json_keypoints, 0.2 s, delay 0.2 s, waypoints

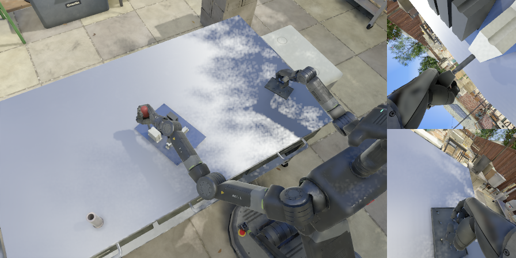R 619 -323 43, 6 8 -100, 98 -22 4, 5, tips 17 32 107, 18 62 108, 6 43 74, -10 40 66, -21 39 59. L 744 512 149, 49 86 -15, -83 51 21, 0, tips 35 -62 103, 20 -35 71, 6 -34 71, -9 -30 67, -21 -29 65. Base. Camera 28 654 1244, 41 -28 -87, -50 -86 4
{"right": {"points": [612.0, -332.0, 162.5, 607.1, -319.9, 42.6, 631.7, -325.4, 43.7], "thumb": [17.5, 32.3, 106.6], "index": [18.3, 61.8, 108.3], "middle": [6.4, 43.2, 74.1], "ring": [-9.8, 40.4, 65.7], "little": [-21.1, 38.8, 59.3]}, "left": {"points": [684.8, 408.9, 167.1, 735.4, 517.0, 151.1, 752.0, 506.7, 146.8], "thumb": [35.5, -62.1, 103.5], "index": [19.7, -35.4, 71.0], "middle": [5.6, -34.2, 70.8], "ring": [-8.8, -29.7, 67.3], "little": [-21.0, -28.7, 65.5]}, "base": [0.0, 0.0, 0.000]}

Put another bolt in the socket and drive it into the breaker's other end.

{"right": {"points": [613.3, -331.0, 162.6, 608.7, -319.9, 42.6, 632.5, -325.0, 43.7], "index": [18.3, 61.9, 108.3], "middle": [6.4, 43.1, 74.2], "ring": [-9.8, 40.4, 65.8], "little": [-20.9, 38.7, 59.1]}, "left": {"points": [686.0, 410.5, 161.2, 736.4, 518.7, 145.1, 753.0, 508.5, 140.8], "thumb": [34.9, -64.4, 102.0], "index": [20.7, -43.5, 55.1], "middle": [5.4, -45.1, 56.8], "ring": [-10.5, -39.5, 50.4], "little": [-22.9, -40.4, 48.3]}, "base": [0.1, -0.3, 0.000]}
